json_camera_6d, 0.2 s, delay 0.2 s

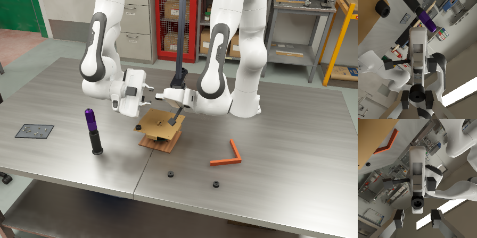R -120 -95 1201, 97 15 -18, 17 -98 12, 42. L -75 -88 1194, -97 -15 19, -17 -15 -98, 24. Camera 1653, 1 -80 -61
{"right": {"position": [-0.120, -0.095, 1.201], "rotation": [0.159, 0.145, 0.977, 0.168, -0.979, 0.118], "gripper": 0.042}, "left": {"position": [-0.075, -0.088, 1.194], "rotation": [-0.170, 0.978, -0.118, -0.166, -0.147, -0.975], "gripper": 0.024}}

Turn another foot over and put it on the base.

{"right": {"position": [-0.110, -0.094, 1.201], "rotation": [0.159, 0.145, 0.977, 0.168, -0.979, 0.118], "gripper": 0.042}, "left": {"position": [-0.075, -0.088, 1.194], "rotation": [-0.170, 0.978, -0.118, -0.166, -0.147, -0.975], "gripper": 0.000}}
